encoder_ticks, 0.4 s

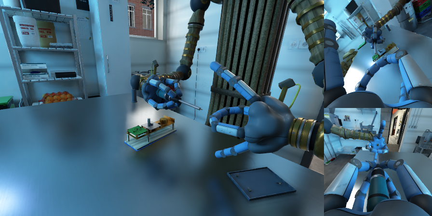R joints 23 8 -35 86 89 -78 46, 583 114 205, -1 100 -8, 74 -5 -67, 24, tips 0 -21 178, 20 1 178, -2 23 178, -23 -1 178. L joints 74 29 -68 71 110 -101 0, 577 282 192, 1 -99 -10, -99 -2 14, 0, tips 0 9 158, 137 0 165, 0 -6 156, -137 0 165. Torso joints 474. Base. Camera 945 519 345, -57 -76 -32, -80 60 1
2307,2140,1645,3027,3065,1157,2567,24,0,-21,178,20,1,178,-2,23,178,-23,-1,178,2895,2381,1274,2851,3296,897,2049,0,0,9,158,137,0,165,0,-6,156,-137,0,165,474,0,0,2048

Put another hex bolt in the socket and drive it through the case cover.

2325,2178,1631,3102,2918,1091,2596,9,3,6,159,-20,0,147,0,-16,149,15,1,150,2948,2398,1217,2927,3216,929,2249,8,0,14,163,146,0,158,0,-14,163,-146,0,157,474,0,0,2048
